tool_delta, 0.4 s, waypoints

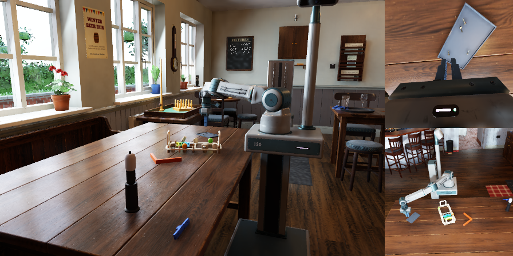R 99 376 2036, 0 100 0, -33 0 -94, 10. Base. Camera 444, 0 19 98, 100 0 0

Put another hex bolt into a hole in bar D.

R500499551500500503500 B500500500
